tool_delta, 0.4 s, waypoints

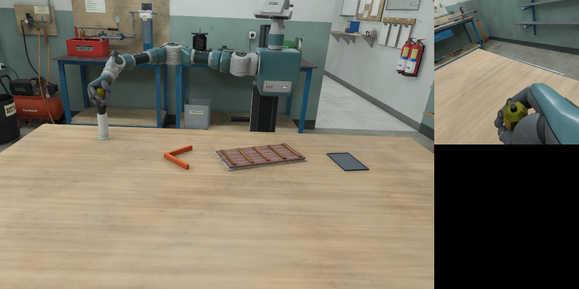R -440 367 1268, 40 66 -63, -86 4 -51, 0, tips 15 39 122, 25 46 122, 6 50 123, -10 44 55, -22 42 51. Base. Camera 527, 2 38 92, 100 -4 0

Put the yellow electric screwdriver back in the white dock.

R496500502500500500500t500529485i495493496m498484489r500499501l501499500 B500500500
